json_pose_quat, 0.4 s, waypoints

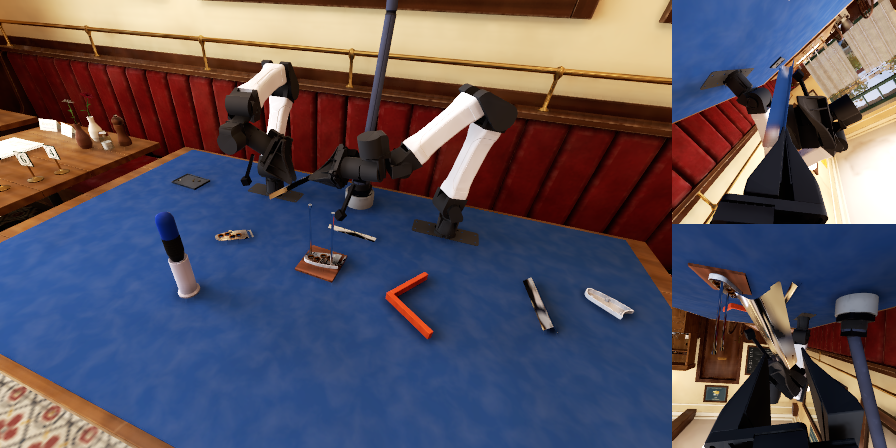R 205 -157 152, -6 89 -45, -94 -20 -27, 43. L 203 -88 170, -17 -97 -17, 59 -24 77, 0. Camera 900 226 560, -77 -26 -58, -35 94 4
{"right": {"position": [0.205, -0.157, 0.152], "rotation": [0.415, -0.704, 0.477, 0.324], "gripper": 0.043}, "left": {"position": [0.203, -0.088, 0.170], "rotation": [0.586, 0.741, 0.189, -0.267], "gripper": 0.000}}

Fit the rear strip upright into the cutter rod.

{"right": {"gripper": 0.044}, "left": {"position": [0.229, -0.076, 0.172], "rotation": [0.483, 0.741, 0.347, -0.311]}}
